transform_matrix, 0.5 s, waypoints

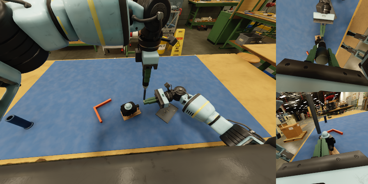R 478 -72 885, -14 98 -11, 99 14 0, 2. L 476 -62 1084, 0 0 -100, -100 0 0, 35. Base. Head -4 50. Camera 176 -6 1341, 64 -5 -77, -7 -100 0
right matrix: -0.015 0.990 -0.143 0.478 0.111 0.144 0.983 -0.072 0.994 -0.001 -0.112 0.885; gripper: 0.002
left matrix: 0.005 -1.000 -0.001 0.476 -1.000 -0.005 0.004 -0.062 -0.004 0.001 -1.000 1.084; gripper: 0.035
base: 0.000 0.000 0.000
head: -0.071 0.872

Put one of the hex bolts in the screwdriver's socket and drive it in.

right matrix: -0.014 0.990 -0.143 0.478 0.112 0.144 0.983 -0.072 0.994 -0.002 -0.113 0.885; gripper: 0.000
left matrix: 0.004 -1.000 -0.001 0.477 -1.000 -0.004 0.002 -0.061 -0.002 0.001 -1.000 1.080; gripper: 0.000
